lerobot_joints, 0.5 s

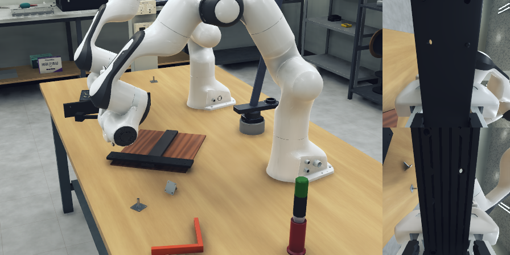R joints -5 30 25 124 100 72 -65, 548 -3 198, 0 100 0, 0 0 100, 62. L joints 12 31 4 118 102 80 -60, 589 19 198, 0 -100 0, 0 0 100, 47. Camera 908 1616 789, -34 -86 -39, -93 38 -1
{"right_j1.pos": -4.6, "right_j2.pos": 30.1, "right_j3.pos": 24.6, "right_j4.pos": 123.7, "right_j5.pos": 99.9, "right_j6.pos": 71.7, "right_j7.pos": -64.9, "right_grip.pos": 78, "left_j1.pos": 12.2, "left_j2.pos": 31.2, "left_j3.pos": 3.6, "left_j4.pos": 117.8, "left_j5.pos": 102.1, "left_j6.pos": 80.1, "left_j7.pos": -60.3, "left_grip.pos": 59}

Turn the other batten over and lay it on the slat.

{"right_j1.pos": -9.6, "right_j2.pos": 23.9, "right_j3.pos": 20.3, "right_j4.pos": 130.4, "right_j5.pos": 95.0, "right_j6.pos": 73.1, "right_j7.pos": -66.3, "right_grip.pos": 78, "left_j1.pos": 13.8, "left_j2.pos": 26.4, "left_j3.pos": 1.6, "left_j4.pos": 122.6, "left_j5.pos": 97.3, "left_j6.pos": 75.2, "left_j7.pos": -77.4, "left_grip.pos": 47}
